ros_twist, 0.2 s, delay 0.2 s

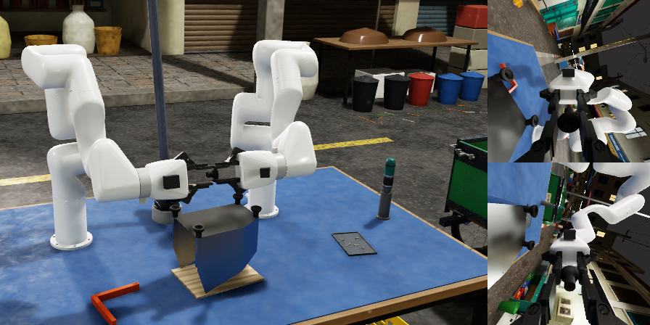R 411 -43 311, 0 100 -1, -26 1 97, 36. L 410 14 313, 0 -100 0, -26 0 97, 29. Camera 1766 -600 882, -84 42 -34, 43 90 5

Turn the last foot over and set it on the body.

right_twist: {linear: {x: 0.007, y: -0.130, z: 0.005}, angular: {x: -0.14, y: -0.04, z: 0.00}}
right_gripper: {position: 0.046}
left_twist: {linear: {x: 0.018, y: 0.022, z: -0.011}, angular: {x: 0.41, y: -0.07, z: 0.00}}
left_gripper: {position: 0.000}
